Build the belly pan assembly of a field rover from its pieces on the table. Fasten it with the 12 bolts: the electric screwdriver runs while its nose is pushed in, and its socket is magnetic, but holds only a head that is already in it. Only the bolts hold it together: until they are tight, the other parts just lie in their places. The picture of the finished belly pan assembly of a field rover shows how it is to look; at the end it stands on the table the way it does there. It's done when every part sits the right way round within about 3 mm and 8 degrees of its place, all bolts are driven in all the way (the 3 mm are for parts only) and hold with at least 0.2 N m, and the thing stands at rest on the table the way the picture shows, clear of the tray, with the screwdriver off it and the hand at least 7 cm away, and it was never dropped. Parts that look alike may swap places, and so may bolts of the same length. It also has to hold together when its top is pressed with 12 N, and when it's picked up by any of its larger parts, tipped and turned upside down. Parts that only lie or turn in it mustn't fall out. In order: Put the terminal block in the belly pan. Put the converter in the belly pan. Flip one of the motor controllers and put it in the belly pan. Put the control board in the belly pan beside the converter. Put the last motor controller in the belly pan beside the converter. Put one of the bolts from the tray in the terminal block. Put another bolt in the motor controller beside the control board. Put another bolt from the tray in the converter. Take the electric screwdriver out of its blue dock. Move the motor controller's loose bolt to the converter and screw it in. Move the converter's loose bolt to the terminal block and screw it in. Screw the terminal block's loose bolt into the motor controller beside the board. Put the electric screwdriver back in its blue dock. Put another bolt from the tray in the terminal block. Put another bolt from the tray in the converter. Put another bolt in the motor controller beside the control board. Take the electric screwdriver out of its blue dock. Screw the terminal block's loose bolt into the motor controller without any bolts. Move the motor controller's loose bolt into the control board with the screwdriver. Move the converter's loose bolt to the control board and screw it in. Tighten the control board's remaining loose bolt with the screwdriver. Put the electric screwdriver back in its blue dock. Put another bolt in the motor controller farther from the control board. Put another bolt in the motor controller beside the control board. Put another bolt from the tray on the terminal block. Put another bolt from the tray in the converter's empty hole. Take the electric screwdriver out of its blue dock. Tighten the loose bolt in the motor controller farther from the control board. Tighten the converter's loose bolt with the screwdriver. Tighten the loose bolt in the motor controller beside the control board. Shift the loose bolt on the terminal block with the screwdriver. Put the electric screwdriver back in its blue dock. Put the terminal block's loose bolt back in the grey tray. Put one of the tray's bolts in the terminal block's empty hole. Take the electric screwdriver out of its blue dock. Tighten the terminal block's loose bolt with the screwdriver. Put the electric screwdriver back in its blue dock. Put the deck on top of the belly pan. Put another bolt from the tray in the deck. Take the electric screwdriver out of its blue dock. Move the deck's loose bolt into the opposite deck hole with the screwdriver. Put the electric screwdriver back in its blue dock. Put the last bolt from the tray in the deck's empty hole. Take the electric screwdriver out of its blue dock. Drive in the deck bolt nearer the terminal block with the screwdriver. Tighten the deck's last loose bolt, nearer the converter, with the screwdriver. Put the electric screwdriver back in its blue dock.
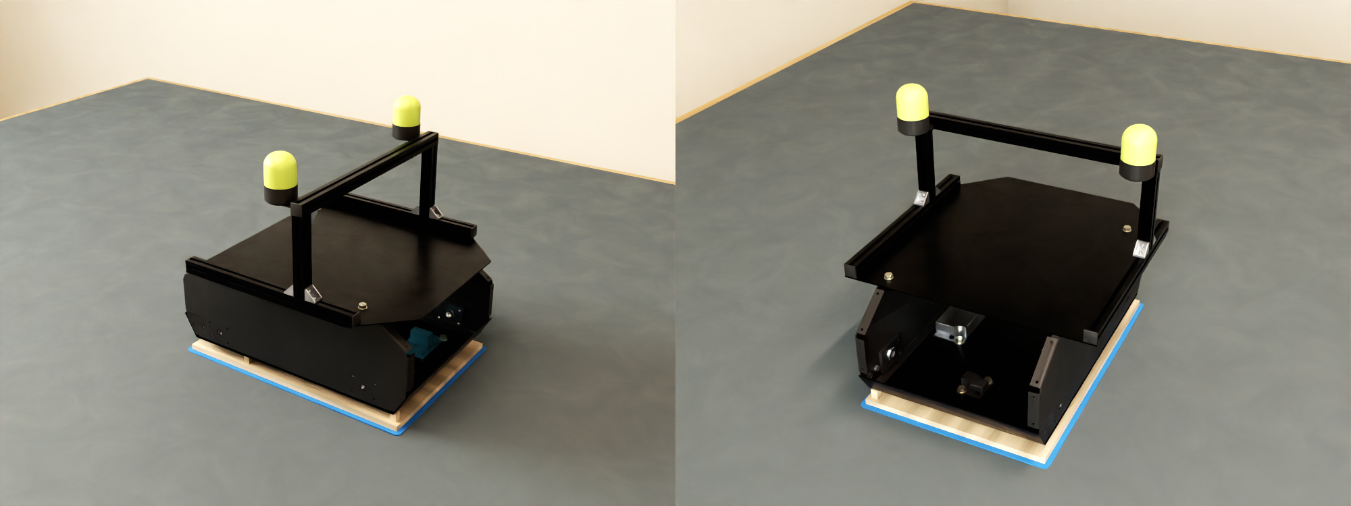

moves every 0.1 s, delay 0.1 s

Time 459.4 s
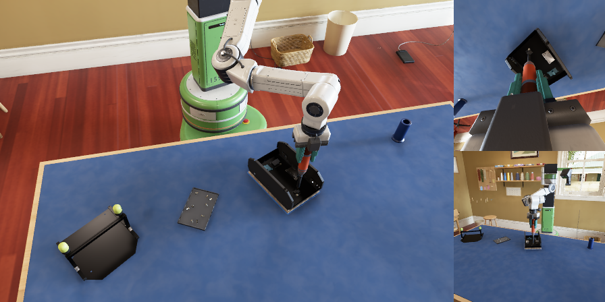C548 R564716434500600501401500489030e506672495

hold
hold
hold
hold
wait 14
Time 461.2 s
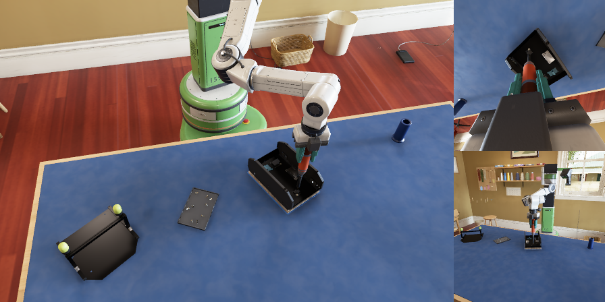C548 R564716434500600501401500489030e506672495

hold
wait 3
R498499500
R491499501e489493501
R482499503e480489502
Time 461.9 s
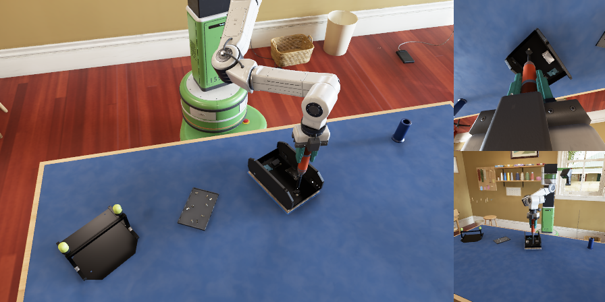C548 R564716434500600501401500489030e505672495

R475499504
R475499504501500500500
R478499503
R483499502
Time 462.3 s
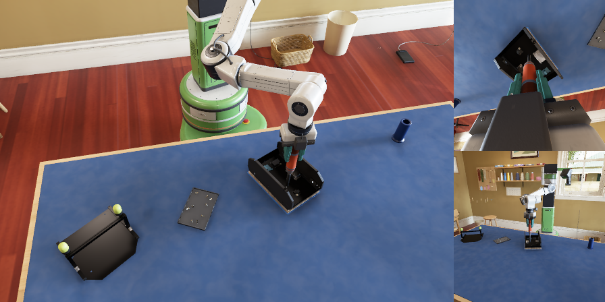C548 R553716436500600501401500489030e495670498

R491499501
hold
hold
hold
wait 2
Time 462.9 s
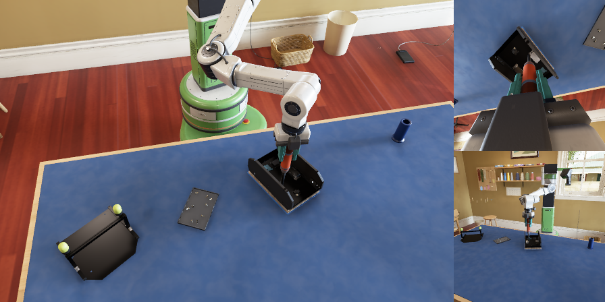C548 R550717436500600501401500489030e494671499

hold
hold
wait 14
R500499500
R504502497
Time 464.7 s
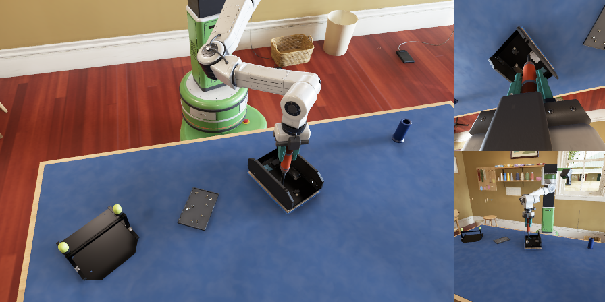C548 R550717436500600501401500489030e494671499

R508505494500501501500e509497495
R507507495
R503506498
R500505500
